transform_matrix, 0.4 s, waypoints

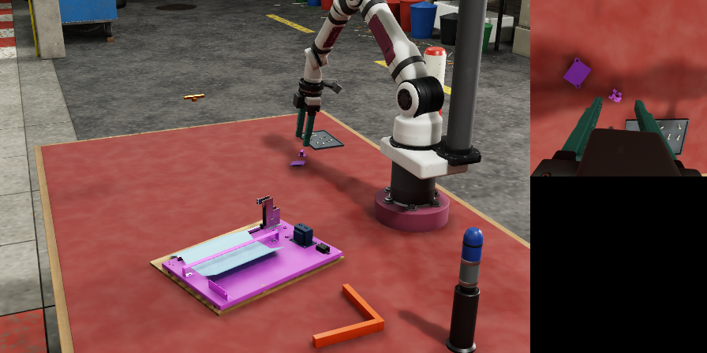R 79 -461 816, 9 -16 -98, -4 -99 15, 49. Camera 795 1218 1456, -31 -87 -38, -94 34 -2
matrix: 0.995 -0.038 0.089 0.079 -0.024 -0.987 -0.156 -0.461 0.094 0.153 -0.984 0.816; gripper: 0.049

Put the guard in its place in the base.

matrix: 0.889 0.456 0.042 0.080 0.458 -0.883 -0.104 -0.461 -0.010 0.112 -0.994 0.813; gripper: 0.044
